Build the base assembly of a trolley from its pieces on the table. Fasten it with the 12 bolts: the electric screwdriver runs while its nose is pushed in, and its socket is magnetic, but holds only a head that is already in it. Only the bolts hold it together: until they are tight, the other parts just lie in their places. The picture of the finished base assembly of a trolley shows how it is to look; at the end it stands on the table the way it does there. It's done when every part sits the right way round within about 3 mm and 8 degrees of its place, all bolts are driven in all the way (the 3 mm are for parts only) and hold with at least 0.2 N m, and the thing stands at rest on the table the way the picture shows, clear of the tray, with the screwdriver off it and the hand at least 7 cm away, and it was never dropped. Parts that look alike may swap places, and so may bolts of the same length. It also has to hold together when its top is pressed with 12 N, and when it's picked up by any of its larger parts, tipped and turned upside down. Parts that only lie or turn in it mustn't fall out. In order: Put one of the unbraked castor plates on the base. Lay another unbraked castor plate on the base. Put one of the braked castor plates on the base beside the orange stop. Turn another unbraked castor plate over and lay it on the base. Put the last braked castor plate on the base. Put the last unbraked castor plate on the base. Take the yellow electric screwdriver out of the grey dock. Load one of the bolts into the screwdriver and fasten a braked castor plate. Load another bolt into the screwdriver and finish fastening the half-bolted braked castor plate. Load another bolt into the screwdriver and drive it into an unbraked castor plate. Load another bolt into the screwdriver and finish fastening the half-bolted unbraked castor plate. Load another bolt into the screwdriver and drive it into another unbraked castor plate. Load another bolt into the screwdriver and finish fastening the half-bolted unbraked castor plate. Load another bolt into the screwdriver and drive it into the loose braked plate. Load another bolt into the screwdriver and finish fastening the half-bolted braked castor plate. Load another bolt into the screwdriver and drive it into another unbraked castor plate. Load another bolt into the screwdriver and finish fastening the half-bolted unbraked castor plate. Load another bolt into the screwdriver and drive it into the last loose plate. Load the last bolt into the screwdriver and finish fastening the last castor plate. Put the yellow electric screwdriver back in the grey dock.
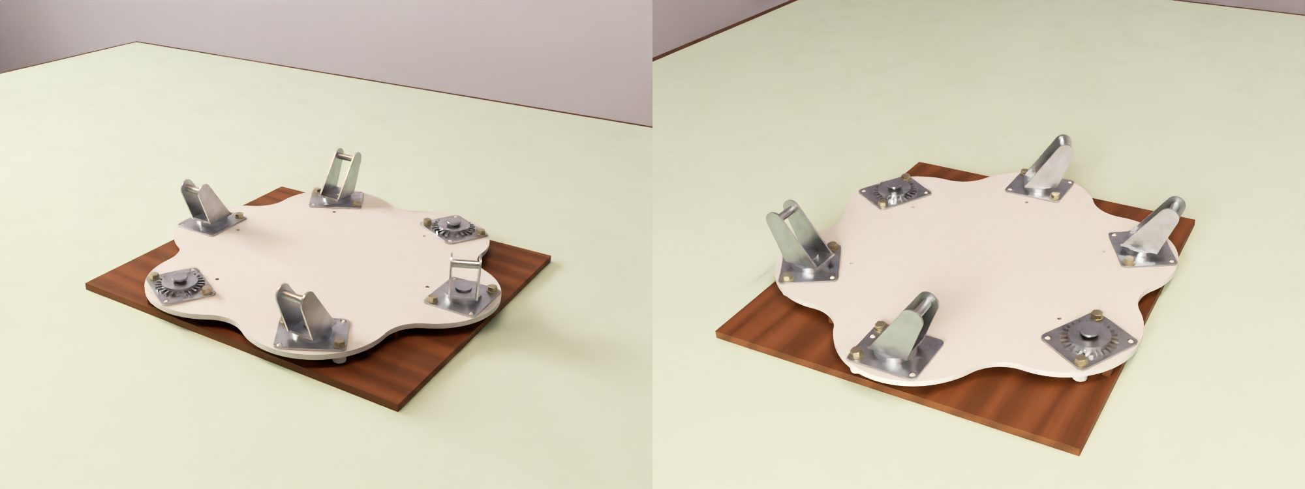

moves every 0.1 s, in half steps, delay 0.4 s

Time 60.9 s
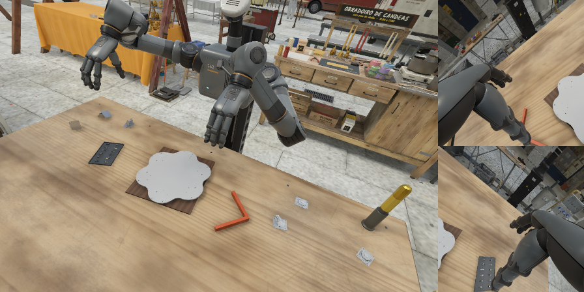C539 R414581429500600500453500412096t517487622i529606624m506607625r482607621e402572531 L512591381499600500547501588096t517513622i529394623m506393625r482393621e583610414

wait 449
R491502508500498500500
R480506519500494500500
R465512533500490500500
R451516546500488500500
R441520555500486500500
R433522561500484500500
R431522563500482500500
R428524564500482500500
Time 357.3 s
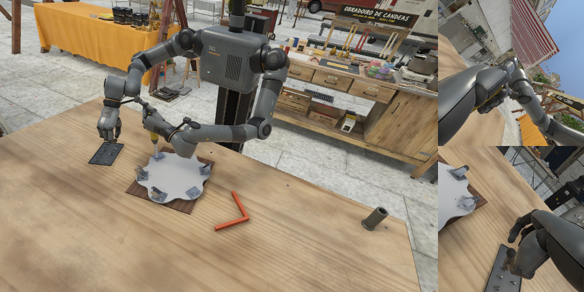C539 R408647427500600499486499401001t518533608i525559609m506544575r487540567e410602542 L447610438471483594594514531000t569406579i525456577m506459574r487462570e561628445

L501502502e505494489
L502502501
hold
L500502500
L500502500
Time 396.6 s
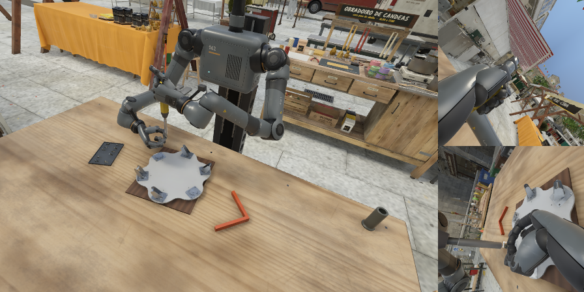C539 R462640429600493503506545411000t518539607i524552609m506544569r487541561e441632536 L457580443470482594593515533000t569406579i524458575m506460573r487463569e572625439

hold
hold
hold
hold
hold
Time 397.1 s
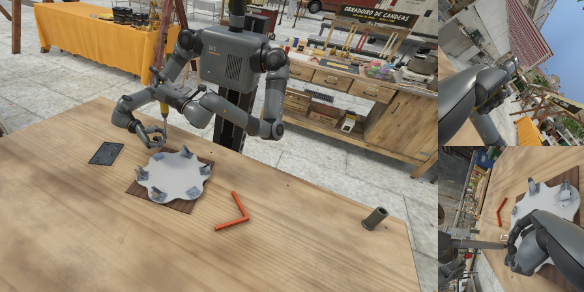C539 R462639429599500516514549414000t518539607i524552609m506544569r487541561e436629530 L457581443470482594593515533000t569406579i524458575m506460573r487463569e572625439

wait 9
R500498500500498500500i500496497
R502496501499498502500
R502494501
R502494501
R500496500
R500496500
R498496501
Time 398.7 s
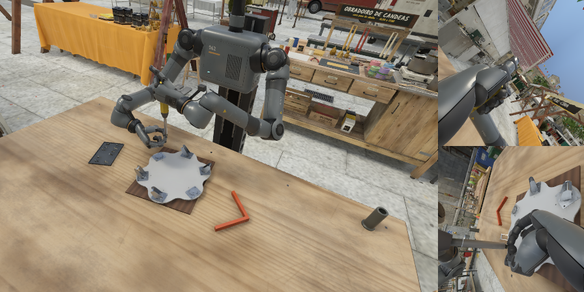C539 R462638429599500517514549414000t518539607i524552608m506544569r487541561e436629530 L457581443470482594593515533000t569406579i524458575m506460573r487463569e572625439

R498498501t501502499
R498500501
R498500501
R496500501
R496500501
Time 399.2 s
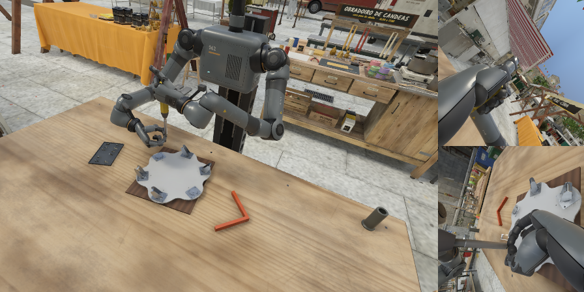C539 R462638429599501517514549414000t517539607i524552608m506544569r487541561e436629530 L457580443470482594593515533000t569406579i524458575m506460573r487463569e572625439

hold
R502498499
R504498499
R506500500
R506500500
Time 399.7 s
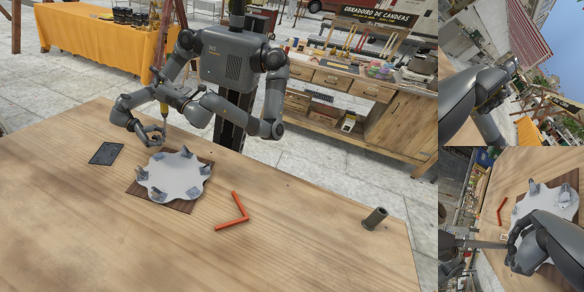C539 R461638429599500517514549414000t518539607i524552608m506544569r487541561e435629530 L457580443470482594593515533000t569406579i524458575m506460573r487463569e572625439

R506498500
hold
hold
R498498501
hold
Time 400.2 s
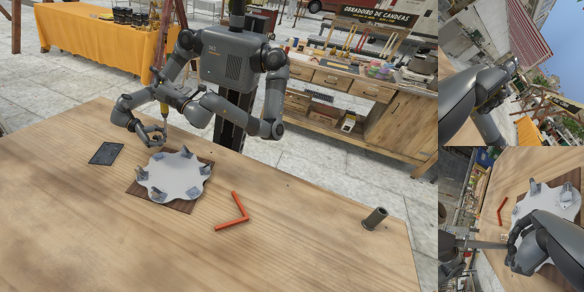C539 R462638429599500517514549414000t518539607i524552608m506544569r487541561e436629530 L457580443470482594593515533000t569406579i524458575m506460573r487464569e572625439

R498498501500496500500
R498498499500488500500
R501498498500484500500
R502500499500484500500
R502500501500494500500
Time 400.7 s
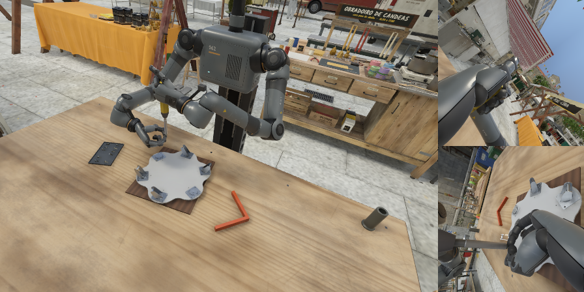C539 R462638429599500517515549414000t518539607i524552608m506544569r487541561e436629530 L457580443470483594593515533000t569406579i524458575m506460573r487464569e572625439

R499498502500506500500
R499498504500514500500
R501498502500516500500
R501500502500516500500
R499500502500516500500
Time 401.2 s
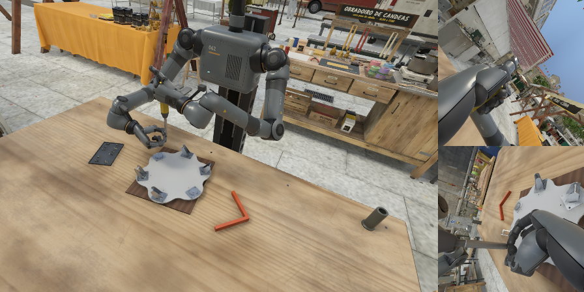C539 R461637429597500525522549416000t518539607i524552608m506544569r487541561e434628525 L457581443470483594593515533000t569406579i524458575m506460573r487464569e572625439

R499500502500516500500
R501500502500516500500
R501498502500512500500
hold
hold
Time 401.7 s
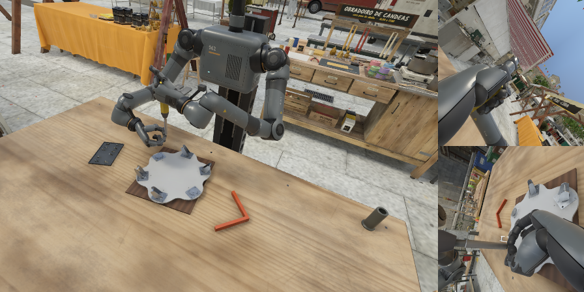C539 R461637429599500511510549413000t518539607i524552608m506544569r487541561e436630532 L457581443470483594593515533000t569406579i524458575m506460573r487464569e572625439

R500500500
hold
R502502501
R502506501
R500510500
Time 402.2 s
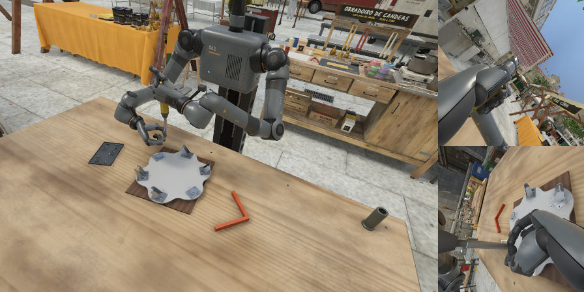C539 R461637429600500504504549413000t518539607i524552608m506544569r487541561e438631536 L457581443470482594593515533000t569406579i524458575m506460573r487464569e572625439

R500512500t501503499 Lr500499495
R502510501
R502506501t500504498i500498499m500500499r500501499
R502506501i500497499 Lm500499494
Rt500504498m500500498r500501498
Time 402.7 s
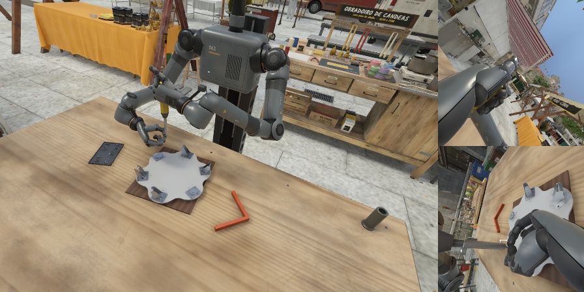C539 R461639429600500505504549413000t518539607i524551608m506544569r487541561e438631536 L457581443470482594593515533000t569406579i524458575m506460573r487464569e572625439

R500498500t501505498i500496498m500500498r500500498
Ri500495498m500500498r500500498 Li500500495
Rt501506497i500495497m500501498r500501498
Rm500501498r500501498
Rt501506497i500495497m500501498
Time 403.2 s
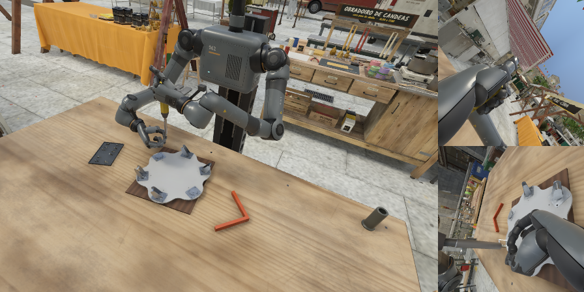C539 R462640429600500505504549413000t518541606i524550607m506544567r487542560e439631536 L457580443470482594593515533000t569406579i524458575m506460573r487464569e572625439

hold
Rm500500499
hold
hold
hold
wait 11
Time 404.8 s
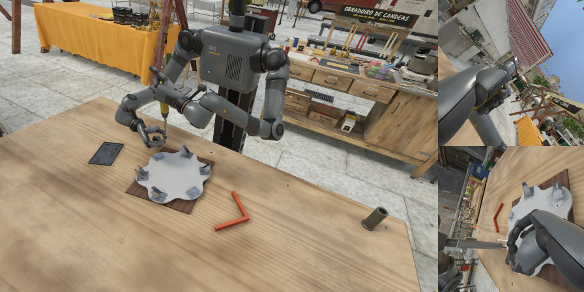C539 R462640429600500505504549413000t517542606i524550608m506545563r486543557e439631535 L457581443470482594593515533000t569406579i524459575m506460573r487464568e572625439

hold
hold
hold
hold
hold
Lr500498494
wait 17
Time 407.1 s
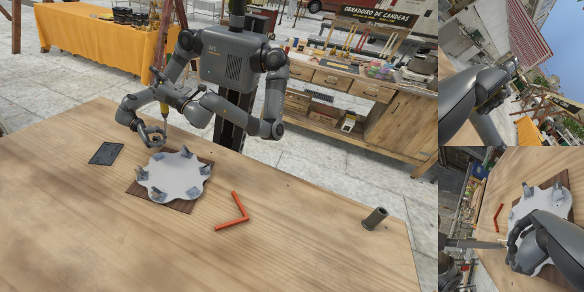C539 R462640429600500505504549413000t517542606i524550608m506545563r486543557e439631535 L457581443470482594593515533000t569406579i524459575m506460573r487464568e572625439

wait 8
Rt501504498i500496498m500500501r500500501
Rt500499500i500502500m500499505r500498504
Rt500493501i501508501m500499508r500498507
Rt500492501i501509501m500501507
Rm500500506r500500506
Rm500500504r500500504
Rm500499503
hold
hold
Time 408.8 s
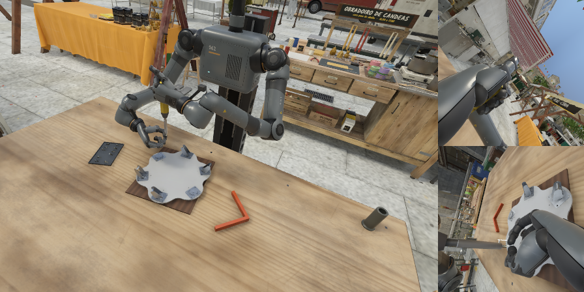C539 R462640429600500505504549413000t517536607i525557608m506544571r487541563e439631535 L457581443470482594593515533000t569406579i524459575m506460573r487464568e572625439

hold
R489506501 L497494503
R473516500 L493490508
R452524500500496508500t500499500i500501500 L482506518
R433528500498492520500 L472536525498502499500
R420522501496486532500 L471556527
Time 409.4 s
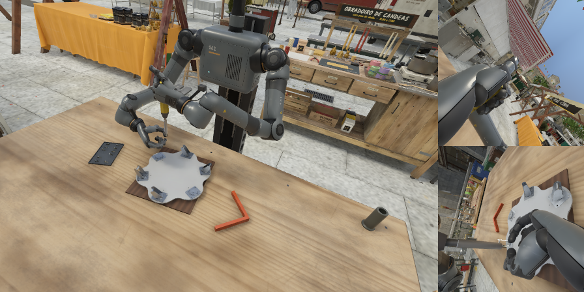C539 R461641429600500504504549413001t517533607i525559609m506544575r487541567e438631535 L457580444470482594593515533000t569406579i524459575m506460573r487464568e572625439

R420514503495480544500 L474566523500502500500
R424508504491476551500 L482570518
R425506504488476553500 L493570510
R428506503486474552500 L499564504
R432506504485470550500 L502554501
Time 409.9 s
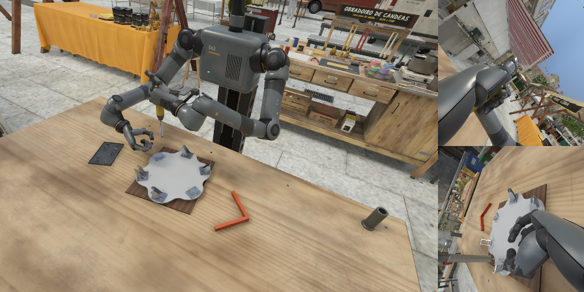C539 R445647429598518512502548412003t517533607i525560609m506544575r487541567e432626530 L451589449471482594594515532000t569406579i524459575m506460573r487464568e569627442

R436506504482468545500 L502540501
R440508505479464542500 L500528500
R444508504478462537500 L499516502
R446506505477460535500 L499506502
R451506504476456530500
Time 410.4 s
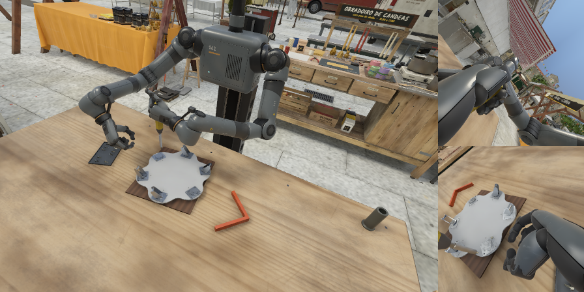C539 R422651431568567530506535407003t517532607i525560609m506544575r487541567e419614522 L449607451471482594594515532000t569406579i524459574m506461572r487464568e567631450

R457506504476452524500
R458506506475452522500
R458506506473452519500
R458506508474450515500 L502498501
R458506508473450513500
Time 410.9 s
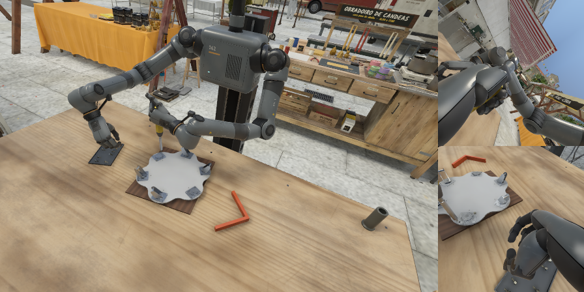C539 R407654432534588532532521408003t517532607i525560609m506544575r487541567e416609519 L449610451471482594594515531000t569406579i524459574m506461572r487464568e567631450

R458510506472450510500
R458514508470450508500
R462520507474456504500
R467528507477462501500
R478530504485474502500
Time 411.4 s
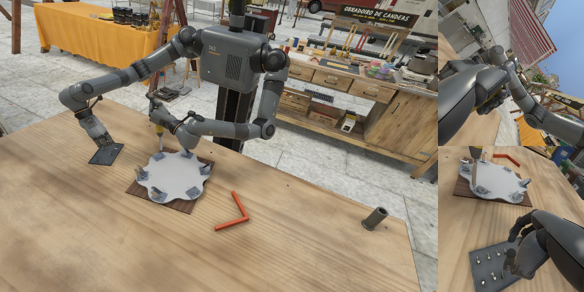C539 R394656433508598518569507428003t517532607i525560609m506544575r487541567e414605516 L449609451471482594594515531000t569406579i524459574m506461572r487464568e567631450

R491530503493486502500
R498522501
hold
hold
hold
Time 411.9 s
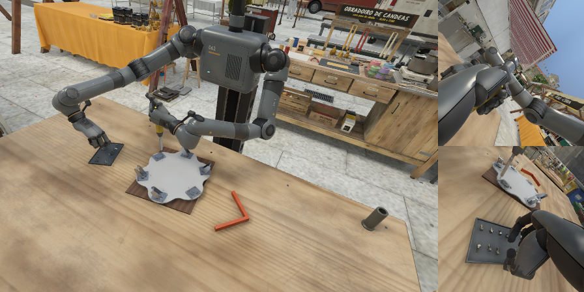C539 R386663434503600499589497455003t517532607i525560609m506544575r487541567e415602510 L449610451471482594594515532000t569406579i524459574m506461572r487464568e567631450

hold
hold
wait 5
L500500500
L499502498
L499504498
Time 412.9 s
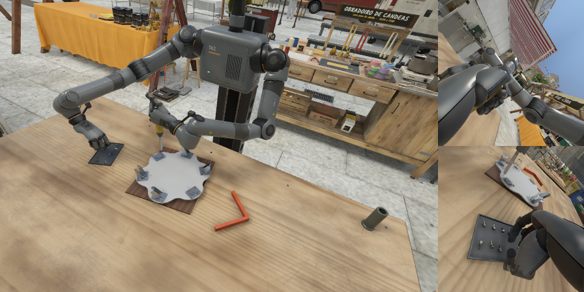C539 R385665434502600499590497456003t517532607i525560609m506544575r487541567e415602508 L449609451471482594594515531000t569406579i524459574m506461572r487464568e567631450

L500504500
Lm500499494
L500502500
L500502500
L500502500
L499502502
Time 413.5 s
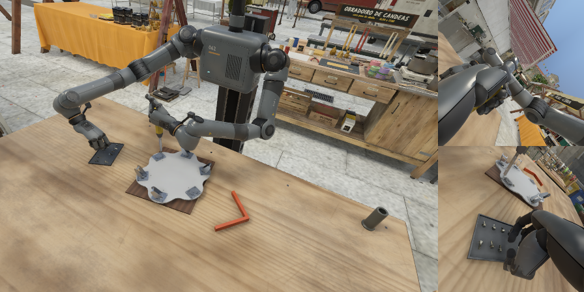C539 R385665434502600499590497456003t517532607i525560609m506544575r487541567e415602508 L449611450471482594594515531000t569406579i524459574m506461572r487464568e566631450

L501502502
hold
hold
hold
hold
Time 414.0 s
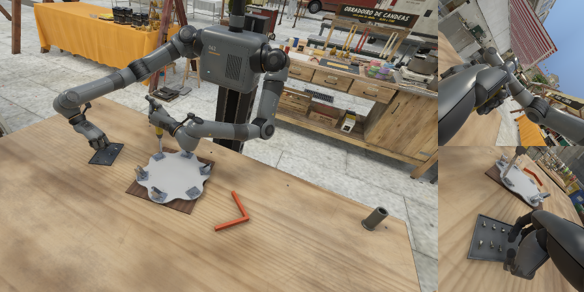C539 R385665434502600499590497456003t517532607i525560609m506544575r487541567e415602508 L449611450471482594594515531000t569406579i524459574m506461572r487464568e566632451

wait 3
L500500500
L500506500
L500508500
L502506501
L502504501
L500508500
L500508500498500499500
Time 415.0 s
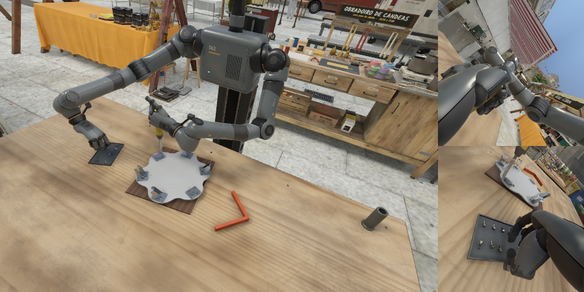C539 R385665434502600499590497456003t517532607i525560609m506544575r487541567e415602508 L449613450471482594594515532000t569406579i524459574m506461572r487464568e566632451

L500508500
L501508498
hold
hold
hold
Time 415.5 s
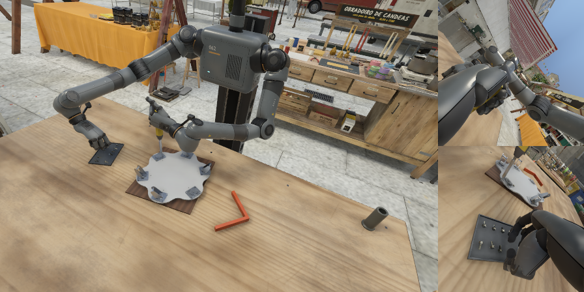C539 R385665434502600499590497456003t517532607i525560609m506544575r487541567e415602508 L449614451471483594594516531000t569406579i524459574m506461572r487464568e566632451

hold
L501508498e490508520
L501510498
hold
L499510496
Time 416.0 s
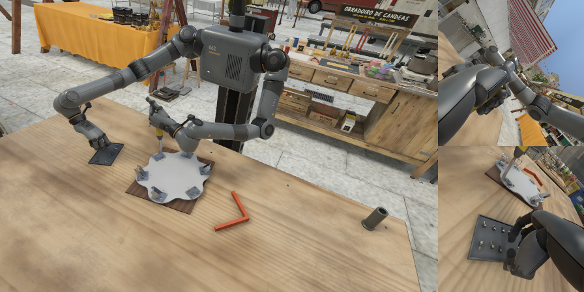C539 R385665434502600499590497456003t517532607i525560609m506544575r487541567e415602508 L449614451471483594594516531000t569406579i524459574m506461572r487464568e566632451

L499510496
L501510498
L501512498
hold
hold
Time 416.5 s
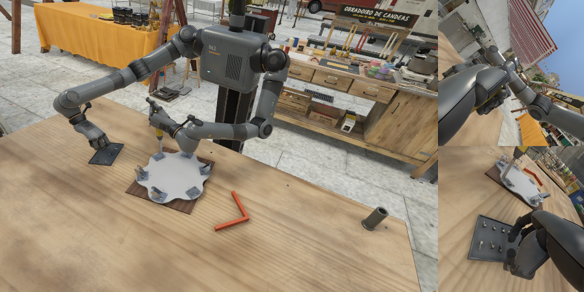C539 R386665434502600499590497456003t517532607i525560609m506544575r487541567e415602508 L449614451472483594594516531000t569406579i524459574m506461572r487464568e565633453

hold
L499510496
L501512496
hold
hold
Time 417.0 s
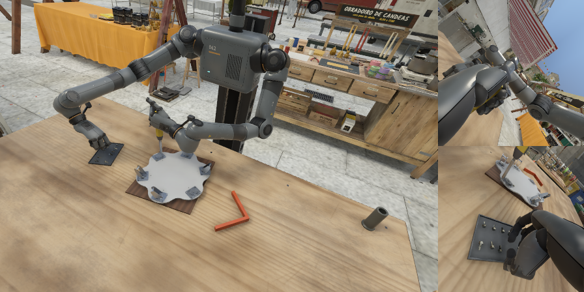C539 R386665434502600499590497456003t517532607i525560609m506544575r487541567e415602508 L449615451471484594594516531000t569407579i524459574m506461572r487464568e565633454

hold
L499512496
hold
hold
hold
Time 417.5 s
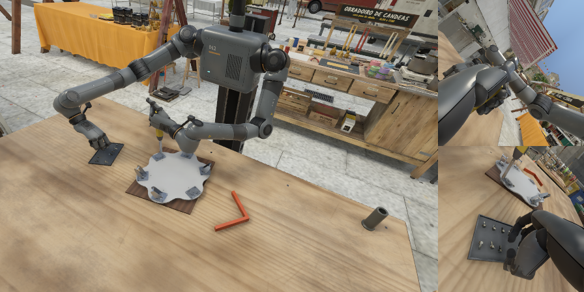C539 R386665434502600499590497456003t517532607i525560609m506544575r487541567e415602508 L449615451472484594594516531000t570407579i524459574m506461572r487464568e565633454

hold
hold
L501512496
hold
hold
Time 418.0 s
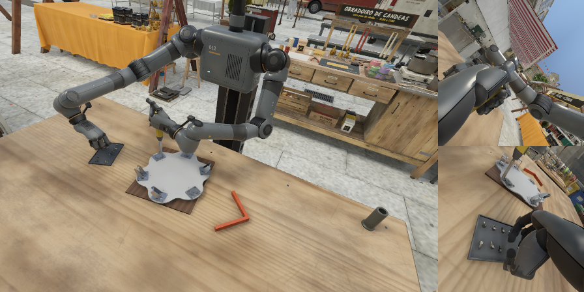C539 R386665434502600499590497456003t517532607i525560609m506544575r487541567e415602508 L449615451472484594594516531000t570407579i524459574m506461572r487464568e564633454

hold
hold
Lr500499494
hold
hold
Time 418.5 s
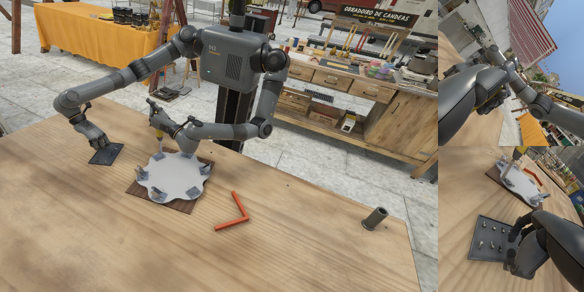C539 R386665434502600499590497456003t517532607i525560609m506544575r487541567e415602508 L449615451471484594594516531000t570407579i524458575m506460573r487464569e565633454

L499512496
hold
hold
hold
hold
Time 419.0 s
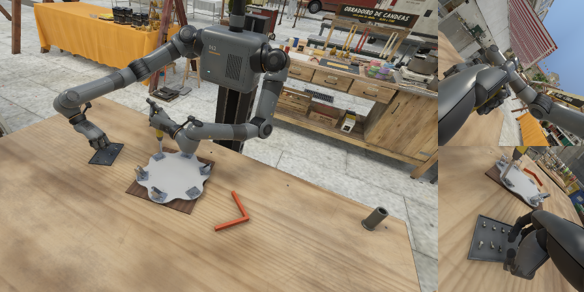C539 R386665434502600499590497456003t517532607i525560609m506544575r487541567e415602508 L449615451472484595594516531000t570407579i524459574m506461572r487464568e565633454

hold
hold
hold
hold
hold
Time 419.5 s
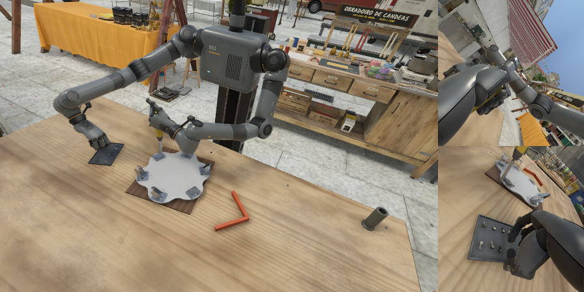C539 R386665434502600499590497456003t517532607i525560609m506544575r487541567e415602508 L449615451472484595594516531000t570407579i524459574m506461572r487464568e564633454

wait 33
Le471518554
hold
hold
hold
hold
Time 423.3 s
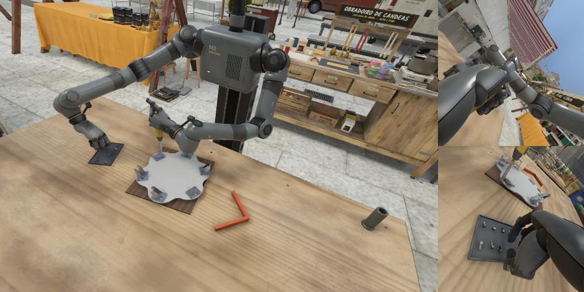C539 R386665434502600499590497456003t517532607i525560609m506544575r487541567e415602508 L449616451472484595594516531000t570407579i524459574m506461572r487464569e564633454

hold
hold
hold
hold
hold
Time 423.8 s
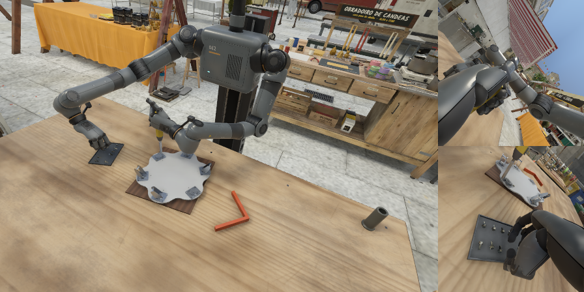C539 R386665434502600499590498456003t517532607i525560609m506544575r487541567e415602508 L449615451472484595594516531000t570407579i524459574m506461572r487464568e561635460

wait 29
R508502494498506499500
R521502487498512499500
R531500482500516500500
R536500479501518498500
R533502481501516498500
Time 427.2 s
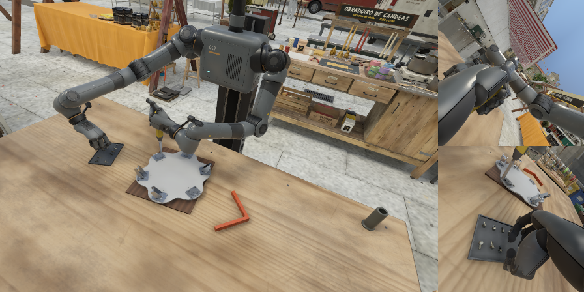C539 R386665434502600498590497456003t517532607i525560609m506544575r487541567e415602508 L449615451472484595594516531000t570407579i524459574m506461572r487464568e561635460

R523500486498512499500
R511500491498508499500
hold
hold
hold
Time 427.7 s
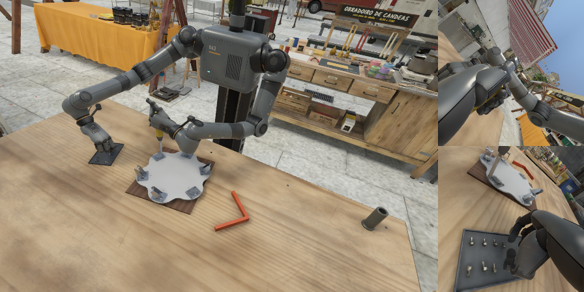C539 R394665430502600498582497443003t517532607i525560609m506544575r487541567e417608515 L449615451472484595594516531000t570407579i524459574m506461572r487464568e561635460

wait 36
R500504500
R501512502502502501500
R503518505502504501500
R501518504
R501516502500502500500
R500514500
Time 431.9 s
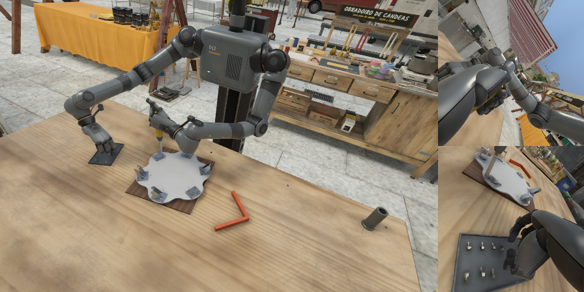C539 R395665429502600497581496441003t517532607i525560609m506544575r487541567e417609516 L449615451472484595594516531000t570407579i524459574m506461572r487464568e561635460

R500512500
R501508498
R501508498
hold
hold
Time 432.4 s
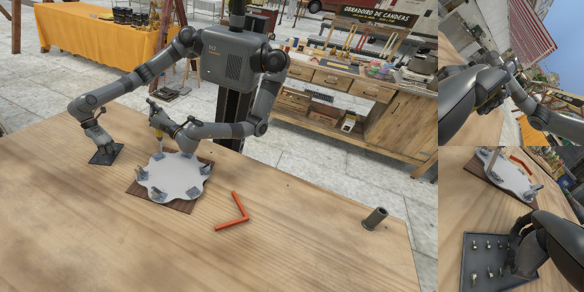C539 R395670430502600498579497439003t517532607i525560609m506544575r487541567e418610517 L449615451472484595594516531000t570407579i524459574m506461572r487464568e561635460

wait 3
Rt500501500
R498502499t501503499i500497499m500500498r500500498
Rt501504499m500500497r500500497
Ri500497499m500500497r500500497
Rm500500497r500500497
Rt500502500i500499500m500500497r500500497
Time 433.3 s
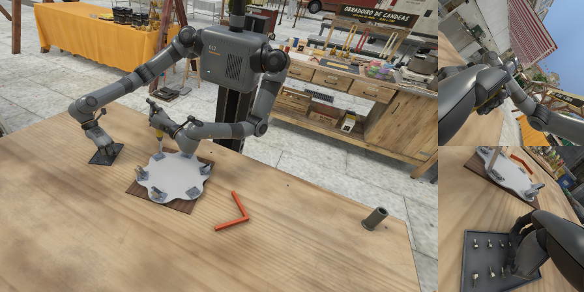C539 R396671430502600498579497439002t517533607i525560609m506544575r487541567e418611517 L449615451472484595594516531000t570407579i524459574m506461572r487464568e561635460

Ri500499500m500500497r500500497
Ri500498500m500500497r500500497
Rt500502500m500500497r500501498
Ri500498500
hold
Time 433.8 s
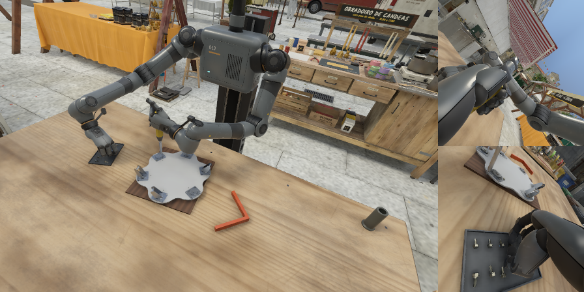C539 R395671430502600498579497439000t518537606i525557608m506544570r487541562e418611517 L449615451472484595594516531000t570407579i524459574m506461572r487464568e561635460

Rt500502499i500498499
hold
Rr500500499
hold
hold
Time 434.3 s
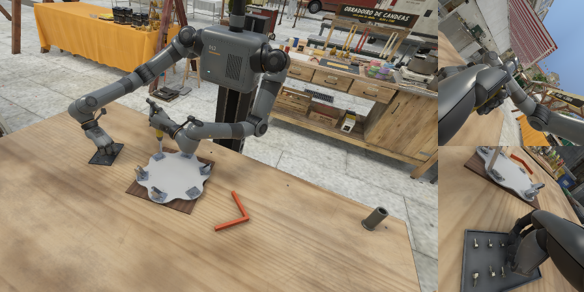C539 R395671430502600498579497439000t518539607i525554608m506544567r487542559e418611517 L449615451472484595594516531000t570407579i524459574m506461572r487464568e561635460

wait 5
R501494498t500501500i500499500
R501488498r500500501
R498488499500504500500
R498490499500512500500m500500501
R499494498500522500500r500500501
